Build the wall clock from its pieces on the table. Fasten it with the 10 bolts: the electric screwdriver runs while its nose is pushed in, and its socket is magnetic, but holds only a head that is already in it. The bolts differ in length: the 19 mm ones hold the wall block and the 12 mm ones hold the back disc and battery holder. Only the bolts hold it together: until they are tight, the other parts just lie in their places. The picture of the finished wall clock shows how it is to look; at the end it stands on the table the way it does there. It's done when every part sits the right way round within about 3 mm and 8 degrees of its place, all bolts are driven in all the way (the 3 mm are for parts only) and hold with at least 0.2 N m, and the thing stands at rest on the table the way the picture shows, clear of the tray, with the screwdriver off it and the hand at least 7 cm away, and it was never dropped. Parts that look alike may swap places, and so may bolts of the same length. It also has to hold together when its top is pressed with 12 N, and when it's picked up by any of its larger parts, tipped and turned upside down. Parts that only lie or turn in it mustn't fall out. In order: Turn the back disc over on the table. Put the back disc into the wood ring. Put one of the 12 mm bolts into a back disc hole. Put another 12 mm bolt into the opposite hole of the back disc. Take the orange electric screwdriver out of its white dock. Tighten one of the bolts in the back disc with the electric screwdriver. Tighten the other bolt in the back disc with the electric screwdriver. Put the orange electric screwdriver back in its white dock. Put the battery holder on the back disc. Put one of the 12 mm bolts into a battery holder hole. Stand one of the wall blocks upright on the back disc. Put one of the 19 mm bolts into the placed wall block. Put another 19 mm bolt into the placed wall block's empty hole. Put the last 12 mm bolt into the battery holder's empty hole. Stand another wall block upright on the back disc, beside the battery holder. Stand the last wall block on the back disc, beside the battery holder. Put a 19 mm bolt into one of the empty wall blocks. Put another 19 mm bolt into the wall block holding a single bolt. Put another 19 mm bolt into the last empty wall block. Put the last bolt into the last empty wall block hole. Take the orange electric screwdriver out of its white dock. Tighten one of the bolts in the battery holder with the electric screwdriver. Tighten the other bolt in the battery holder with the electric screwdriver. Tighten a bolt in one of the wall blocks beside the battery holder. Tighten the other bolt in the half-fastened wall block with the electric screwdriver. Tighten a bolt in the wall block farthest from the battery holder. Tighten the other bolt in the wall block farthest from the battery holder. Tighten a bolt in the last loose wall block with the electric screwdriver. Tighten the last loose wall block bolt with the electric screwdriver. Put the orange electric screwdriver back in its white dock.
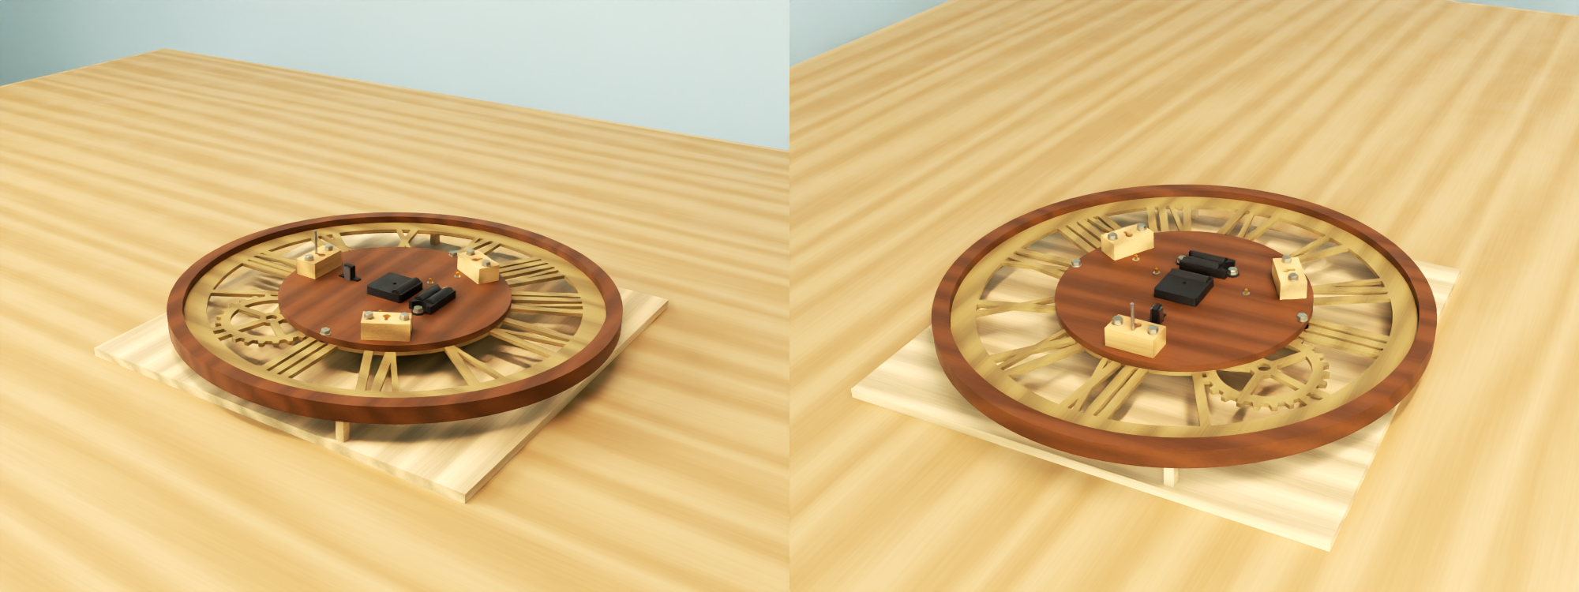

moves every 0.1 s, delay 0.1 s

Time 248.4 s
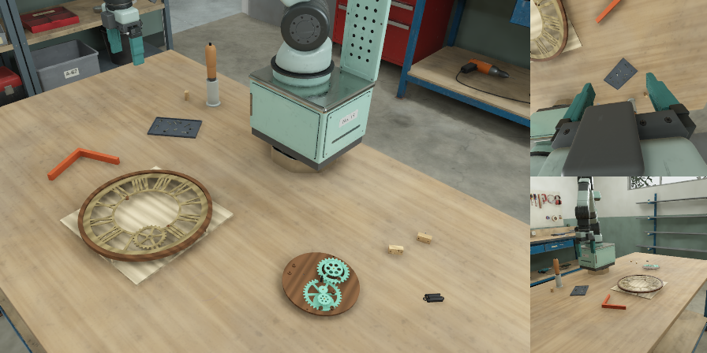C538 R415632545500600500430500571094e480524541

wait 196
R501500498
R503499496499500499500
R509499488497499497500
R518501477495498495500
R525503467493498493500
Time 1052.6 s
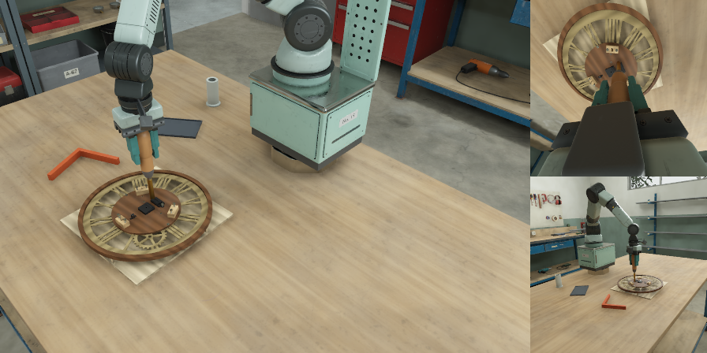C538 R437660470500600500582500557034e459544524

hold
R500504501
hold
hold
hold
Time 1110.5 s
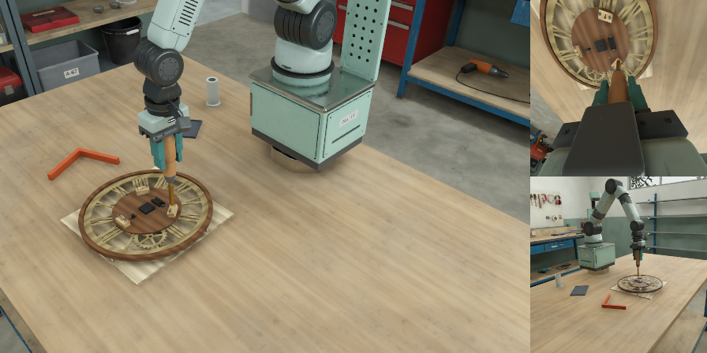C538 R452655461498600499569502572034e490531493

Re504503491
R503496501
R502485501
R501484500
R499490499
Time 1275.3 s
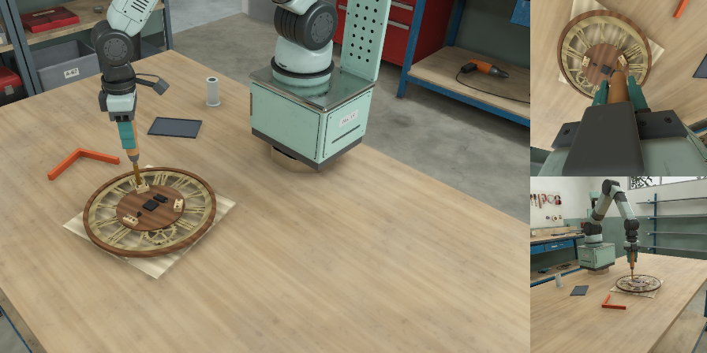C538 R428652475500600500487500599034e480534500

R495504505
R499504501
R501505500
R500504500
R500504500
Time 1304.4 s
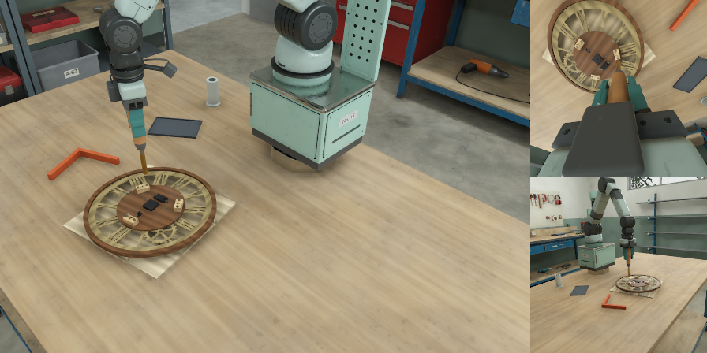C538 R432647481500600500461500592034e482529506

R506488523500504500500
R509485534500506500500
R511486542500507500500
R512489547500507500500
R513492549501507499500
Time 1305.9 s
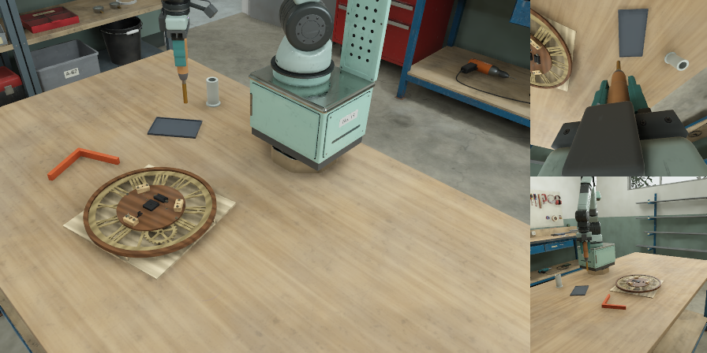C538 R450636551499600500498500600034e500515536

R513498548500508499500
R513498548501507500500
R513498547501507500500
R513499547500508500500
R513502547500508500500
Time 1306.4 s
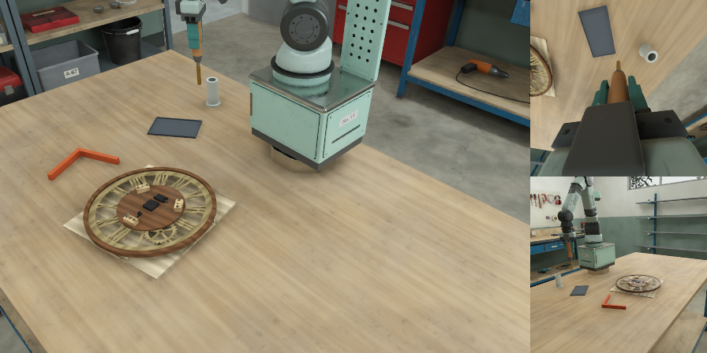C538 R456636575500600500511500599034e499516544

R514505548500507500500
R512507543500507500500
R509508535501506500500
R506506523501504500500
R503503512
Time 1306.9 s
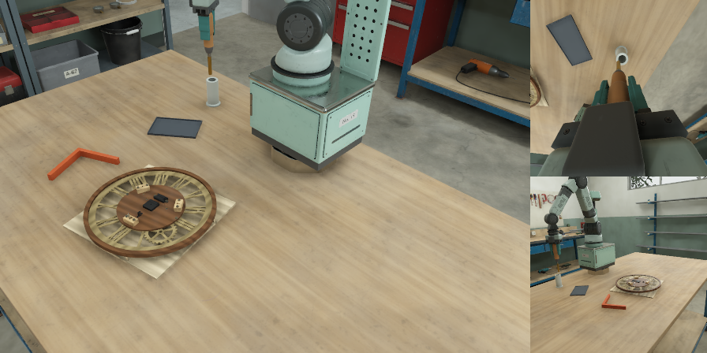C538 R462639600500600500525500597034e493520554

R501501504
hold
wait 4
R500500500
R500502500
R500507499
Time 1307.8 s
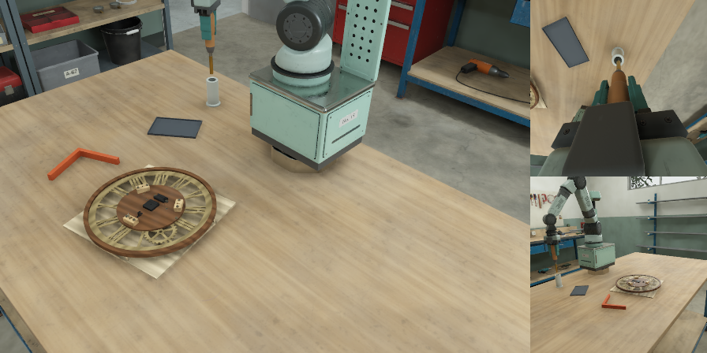C538 R462640602500600500525500597034e492521556

R499512499
R499516500
R500519500
R500522500
R500525500
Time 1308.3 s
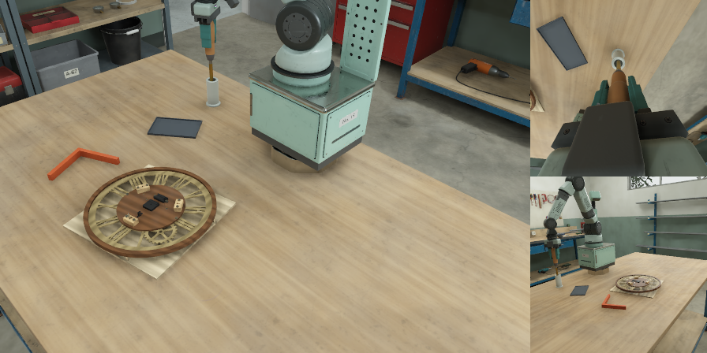C538 R462647602500600500525500597034e487524560

R500526499
R501525499
R500520499
R500516500
R500510500
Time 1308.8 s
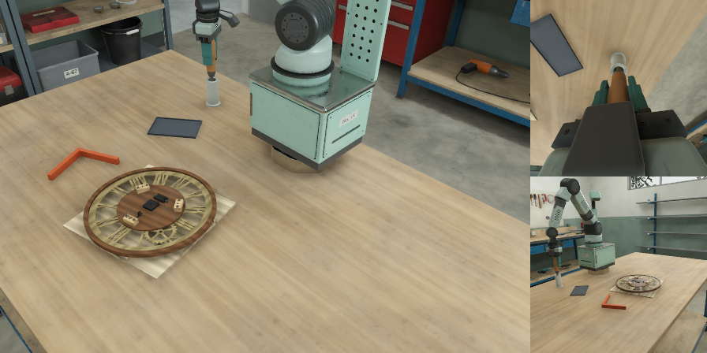C538 R462661602500600500525500597034e480531567

R500508500
R499504500
R499503500
hold
hold
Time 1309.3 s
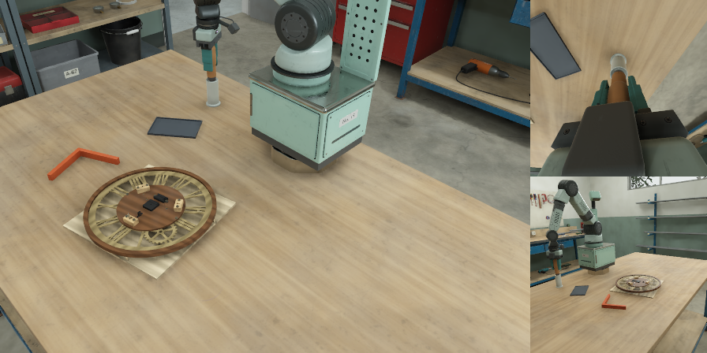C538 R462665602501600500526499597034e478533570

hold
hold
hold
R499500500500500501524
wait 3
R500500500
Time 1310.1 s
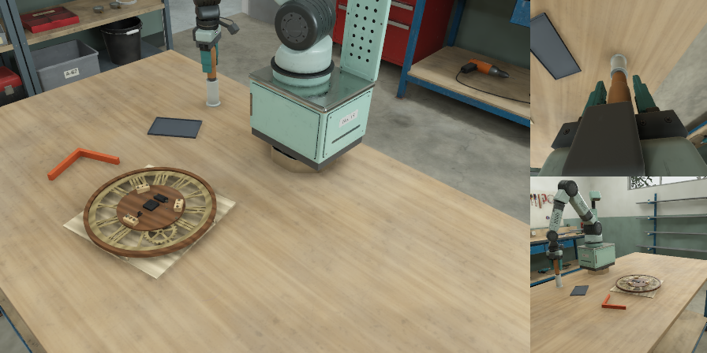C538 R462666602500600500525500597057e478533570

hold
hold
R500498500
R500495500
R500488500
R500480501
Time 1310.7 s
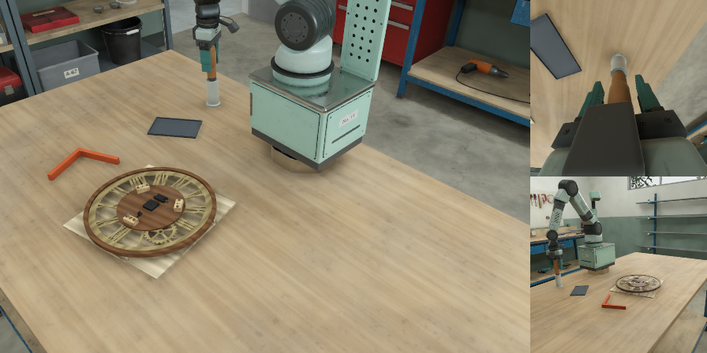C538 R462664602500600500526500597058e479533570

R499471501
R499465501
R499463500
R500467500
R500477500
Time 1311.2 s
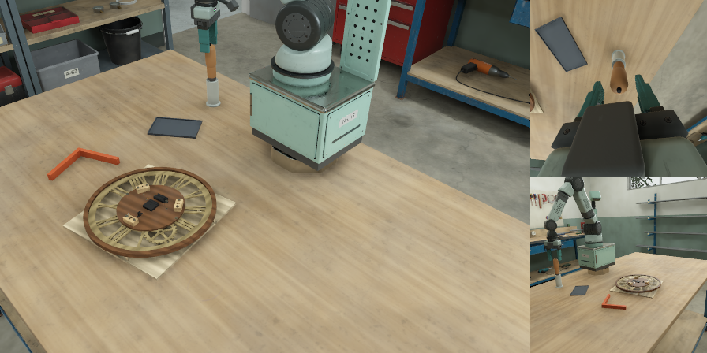C538 R462647602499600500526500597058e487524560

R501488500
R500495500
hold
hold
hold
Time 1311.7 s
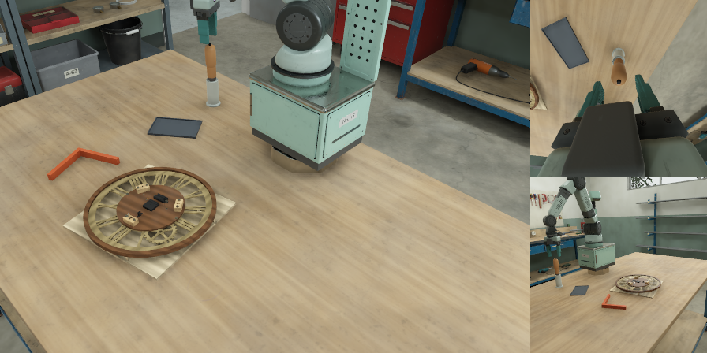C538 R462642602500600500525500597058e491521557

hold
hold
hold
hold
hold
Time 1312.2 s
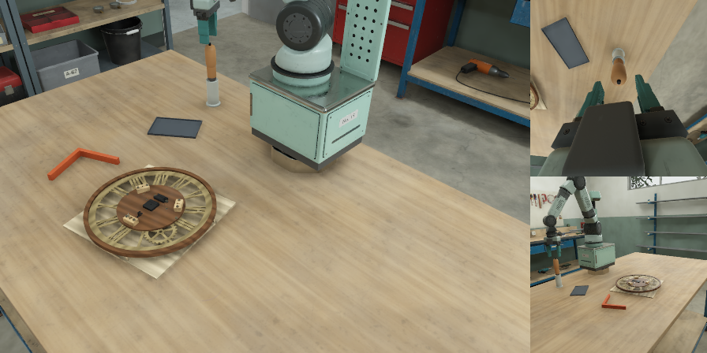C538 R462642602500600500526500597058e490521557

hold
hold
hold
hold
hold
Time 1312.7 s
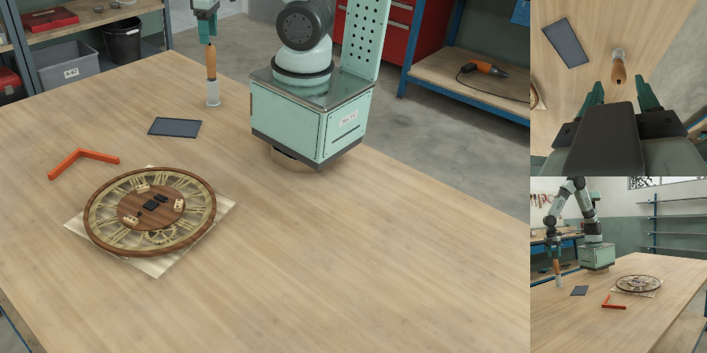C538 R462642602500600500526500597058e490521557

done
